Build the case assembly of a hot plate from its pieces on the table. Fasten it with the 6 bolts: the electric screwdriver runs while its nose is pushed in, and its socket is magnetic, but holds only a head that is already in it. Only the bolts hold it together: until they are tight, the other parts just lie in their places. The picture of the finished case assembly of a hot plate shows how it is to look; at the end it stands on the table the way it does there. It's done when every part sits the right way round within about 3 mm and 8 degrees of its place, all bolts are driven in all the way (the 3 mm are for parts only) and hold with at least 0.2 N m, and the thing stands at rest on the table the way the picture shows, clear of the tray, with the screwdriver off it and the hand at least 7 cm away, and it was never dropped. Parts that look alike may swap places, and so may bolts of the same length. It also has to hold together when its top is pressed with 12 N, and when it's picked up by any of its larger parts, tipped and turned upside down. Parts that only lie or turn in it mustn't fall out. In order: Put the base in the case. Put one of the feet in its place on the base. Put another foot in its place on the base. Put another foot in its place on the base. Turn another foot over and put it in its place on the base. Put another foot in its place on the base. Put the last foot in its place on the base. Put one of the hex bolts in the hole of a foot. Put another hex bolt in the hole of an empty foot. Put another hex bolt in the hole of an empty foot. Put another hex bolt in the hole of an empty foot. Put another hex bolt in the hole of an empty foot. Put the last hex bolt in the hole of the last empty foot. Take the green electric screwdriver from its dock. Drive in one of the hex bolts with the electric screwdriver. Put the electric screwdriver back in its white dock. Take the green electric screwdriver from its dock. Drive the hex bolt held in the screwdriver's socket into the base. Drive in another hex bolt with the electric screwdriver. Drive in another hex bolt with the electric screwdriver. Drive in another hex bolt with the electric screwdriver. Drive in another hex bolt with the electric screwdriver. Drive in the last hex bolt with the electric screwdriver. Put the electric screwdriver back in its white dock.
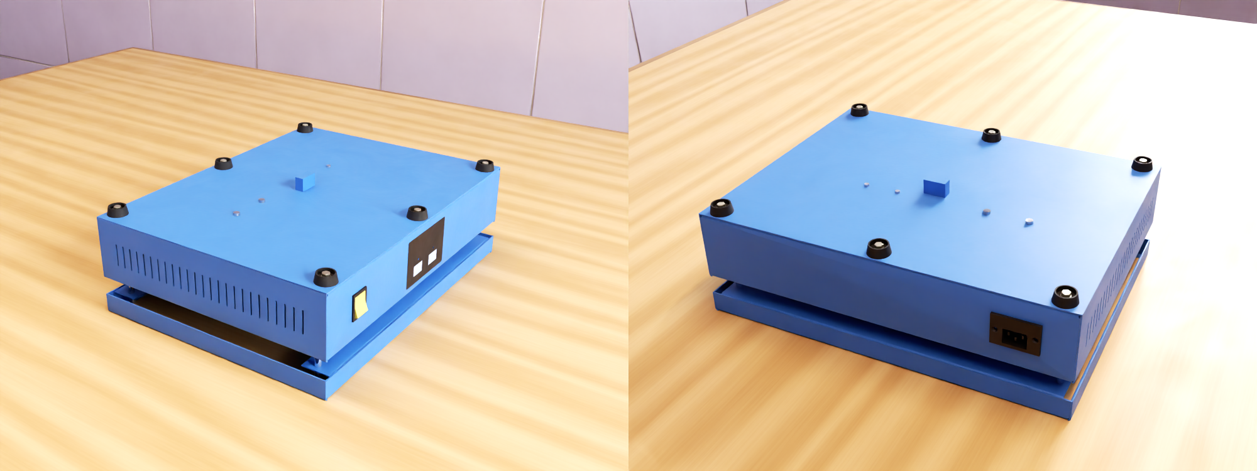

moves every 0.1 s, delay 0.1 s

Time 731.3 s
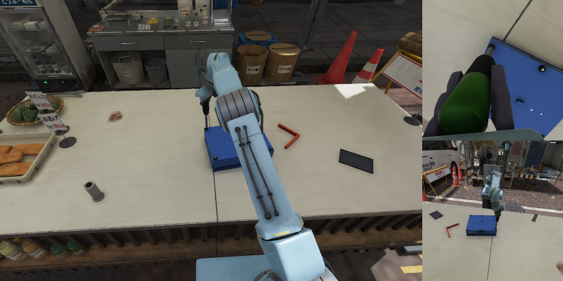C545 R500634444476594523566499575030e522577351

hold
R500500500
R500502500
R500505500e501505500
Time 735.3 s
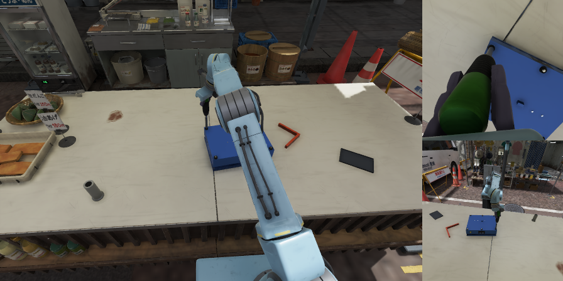C545 R500635444476594523566499575030e522578351

hold
hold
hold
hold
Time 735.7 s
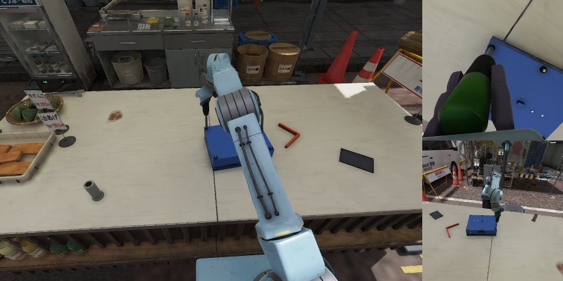C545 R500635443476595522566499575030e522578351

hold
hold
hold
hold
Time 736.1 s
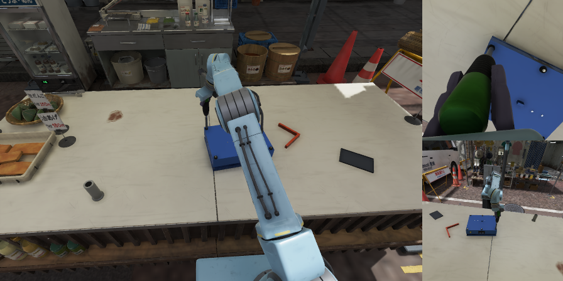C545 R500635443476595522566499575030e522578351

hold
hold
hold
hold
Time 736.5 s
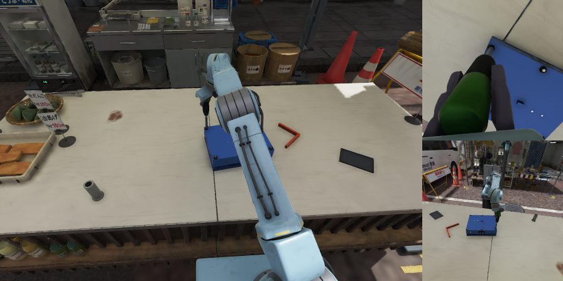C545 R500635444476594523566499575030e522577351

R500499500
R499499500
R499500500
R500500500
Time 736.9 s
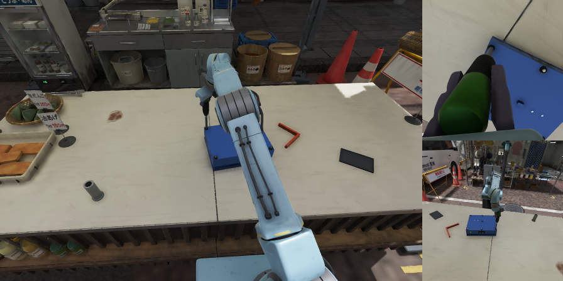C545 R500635443476594523566499575030e522578351

hold
R501500501
R500500501
R499500501
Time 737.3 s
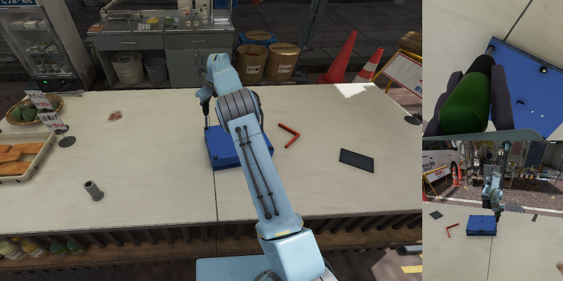C545 R500635444476594523566499575030e522578352

hold
R499500499
hold
R500500498
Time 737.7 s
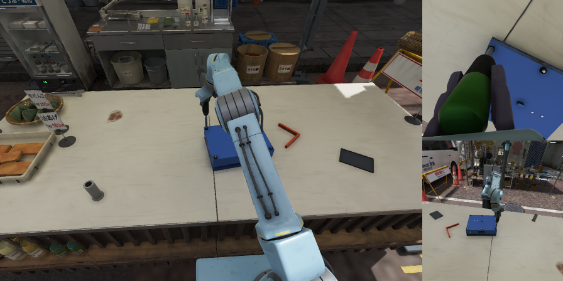C545 R500635444476594523566499575030e521577351

R501500499
R501500500
R502499501
hold
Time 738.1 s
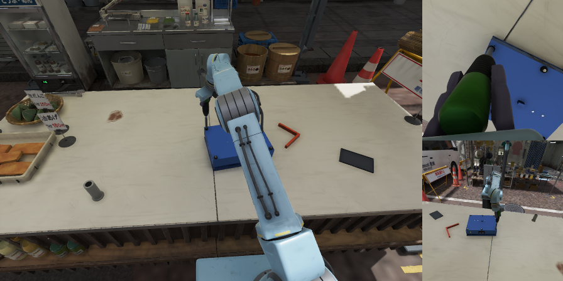C545 R500635443476595522566499575030e522577351

R500500501
R498500501
hold
hold
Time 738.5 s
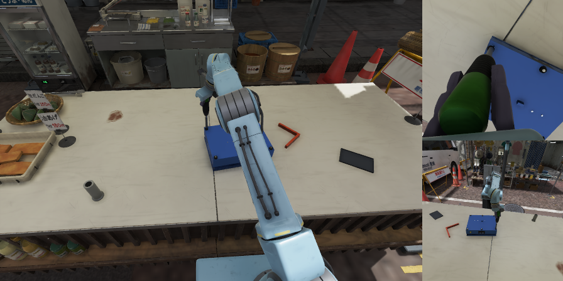C545 R500635444476595522566499575030e522578352

hold
hold
hold
hold
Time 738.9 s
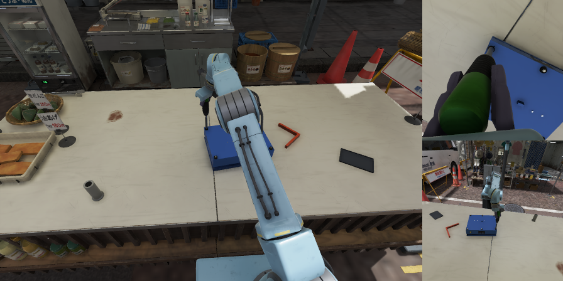C545 R500635444476594522566499575030e522578352

hold
hold
hold
hold
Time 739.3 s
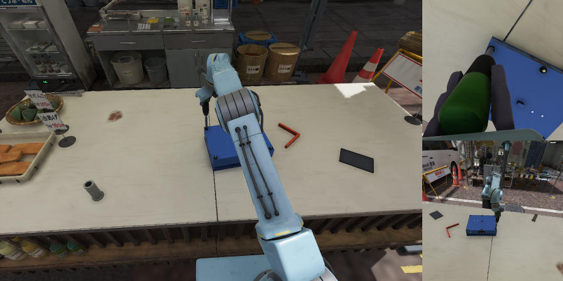C545 R500635444476594523566499575030e522578352

hold
hold
hold
hold
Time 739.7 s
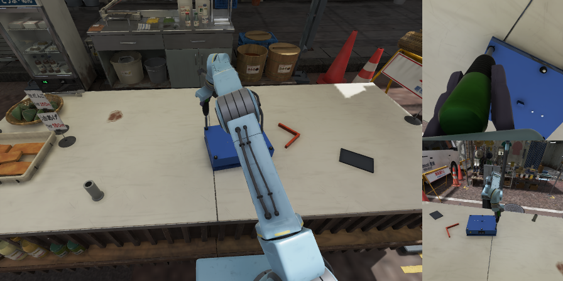C545 R500635444476594522566499575030e522578352

hold
hold
R500499500
hold
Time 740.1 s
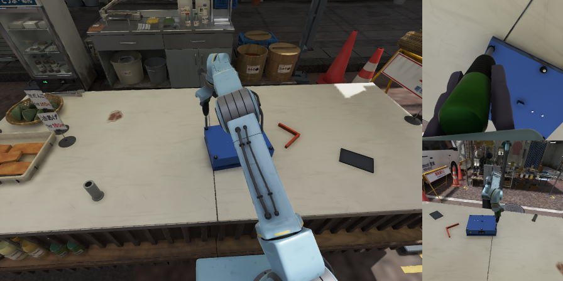C545 R500635444476595522566499575030e522578352

R501499500
R501500501
hold
R500500501
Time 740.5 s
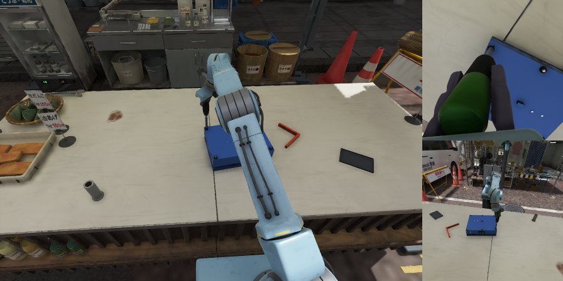C545 R500635444476595522566499575030e522578352

R499500501
R498500500
hold
R499500499
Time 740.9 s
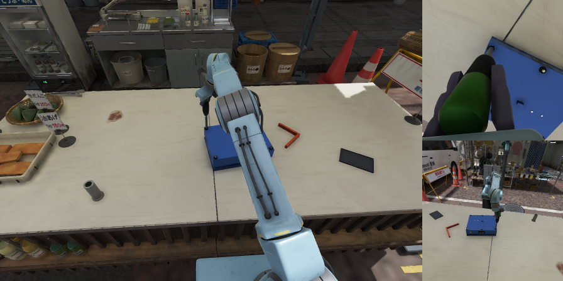C545 R500635444476594523566499575030e522578352

R501500499
hold
R502500500
hold
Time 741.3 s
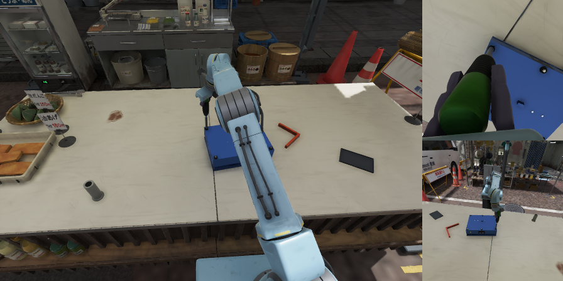C545 R500635444476594523566499575030e522577351

R501499501
hold
R500500502
R499500502
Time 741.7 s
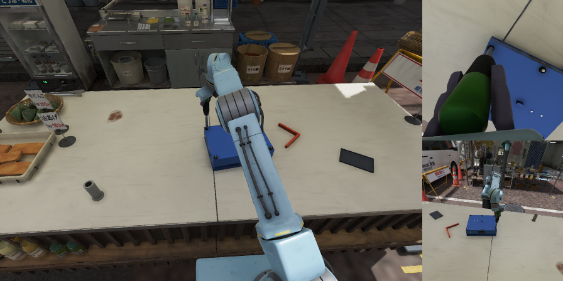C545 R500635444476594523566499575030e522578352

hold
R498500500
hold
R498500500
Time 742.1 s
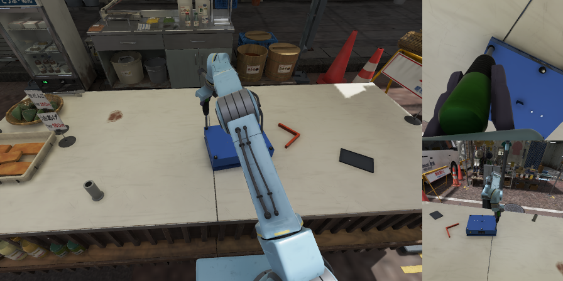C545 R500635444476594523566499575030e522579352

R499500499
R499499498
hold
R500500498
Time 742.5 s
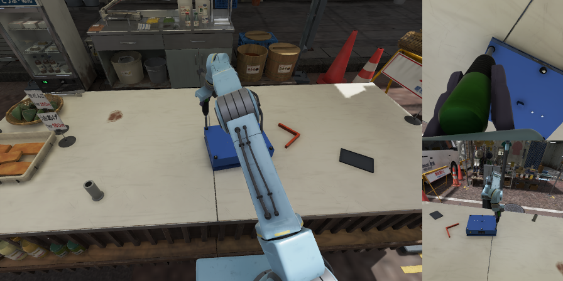C545 R499635444476594523566499575030e521578351

R501500498
R502500499
R502500500
R502500500
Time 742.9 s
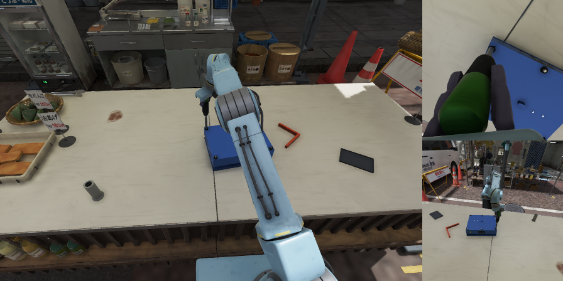C545 R500635443476594523566499575030e522577351

R502500500
R502500501
hold
R501499502
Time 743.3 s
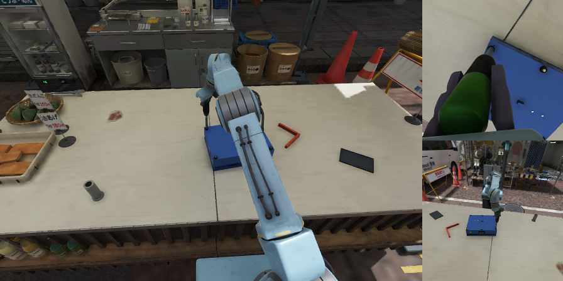C545 R500635443476594522566499575030e522577351

R500500502
R500500502
hold
R499500501
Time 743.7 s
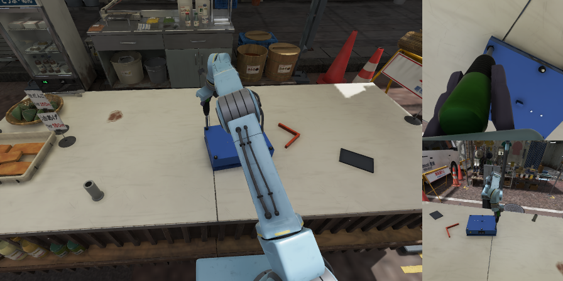C545 R501635444476595522566499575030e522578352

R498500500
R498500499
hold
R499500500
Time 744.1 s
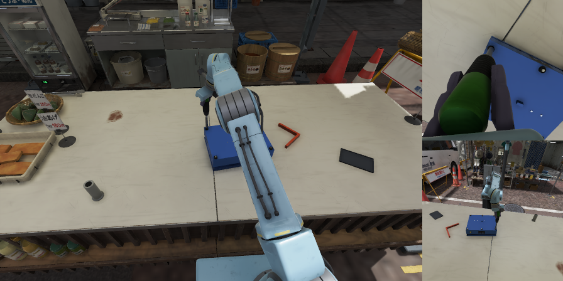C545 R500635444477595523566499575030e522578352

hold
hold
hold
hold
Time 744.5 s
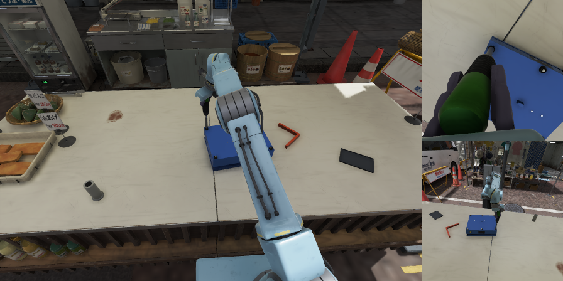C545 R500635444476594523566499575030e522578352

hold
hold
hold
hold
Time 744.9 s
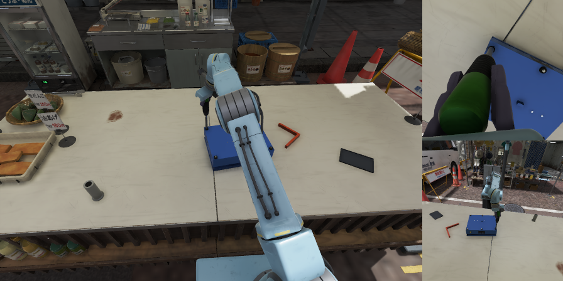C545 R500635444476594522566499575030e522578352

hold
hold
hold
hold
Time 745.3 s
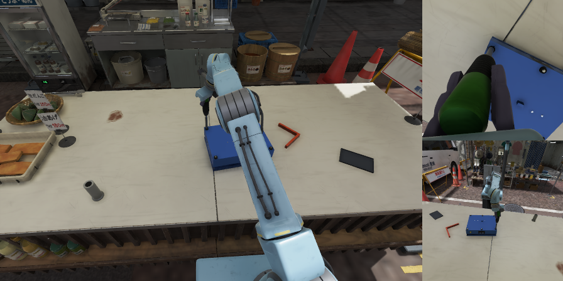C545 R500635444476594523566499575030e522578352

hold
hold
hold
hold
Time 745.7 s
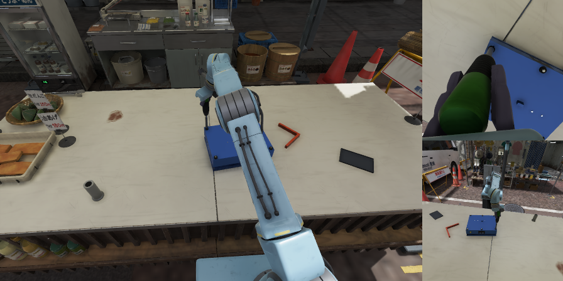C545 R500635444476594523566499575030e522578352

hold
hold
hold
hold
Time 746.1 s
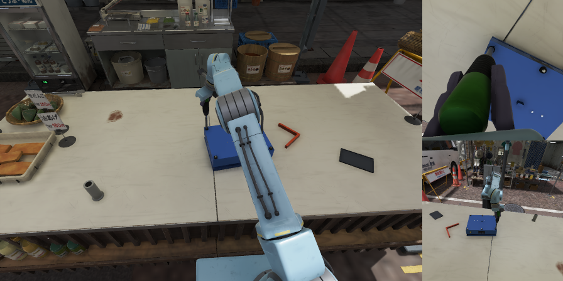C545 R500635444476594523566499575030e522578352

hold
hold
hold
hold
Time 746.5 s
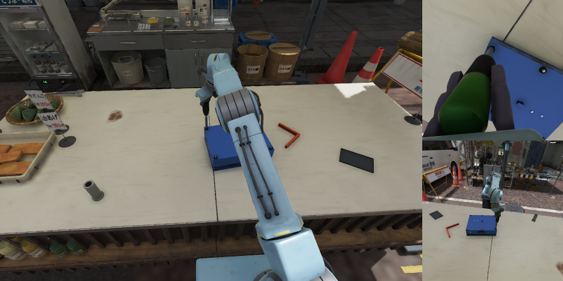C545 R500635444476594523566499575030e522578352

hold
hold
hold
hold
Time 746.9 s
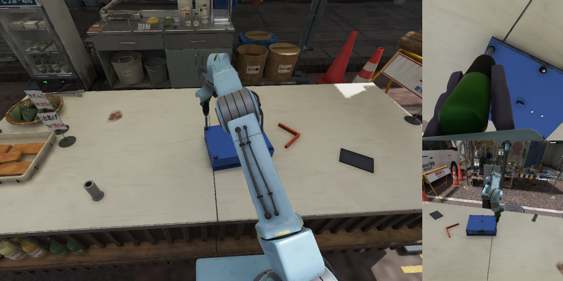C545 R500635444476594522566499575030e522578352

hold
hold
hold
hold
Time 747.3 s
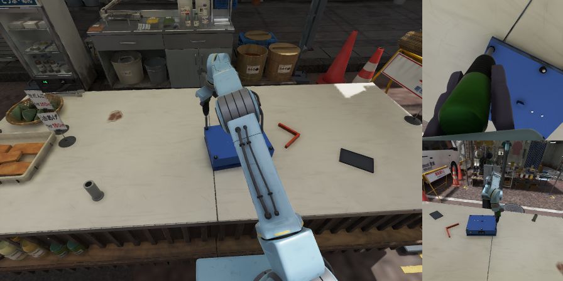C545 R500635444476594523566499575030e522578352

hold
hold
hold
hold
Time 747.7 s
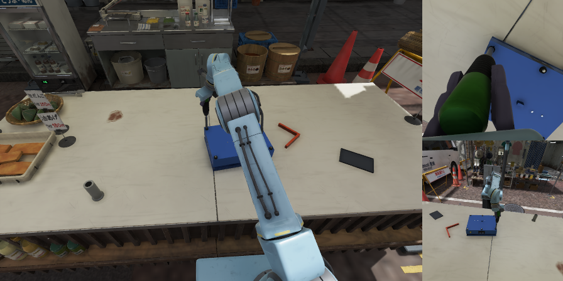C545 R500635444476594522566499575030e522578352

hold
hold
hold
hold
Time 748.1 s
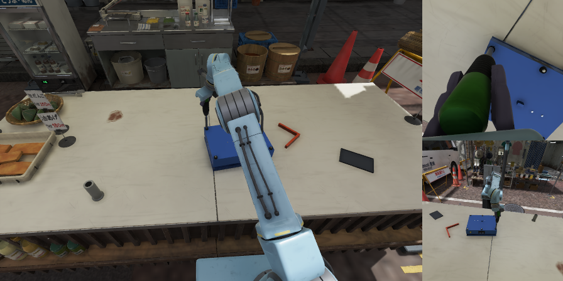C545 R500635444476595522566499575030e522578352

hold
hold
hold
hold
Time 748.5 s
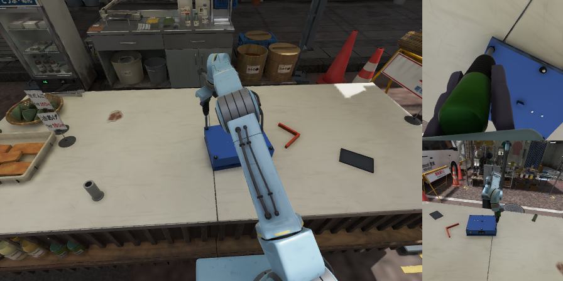C545 R500635444476594523566499575030e522578352

hold
hold
hold
R500498500
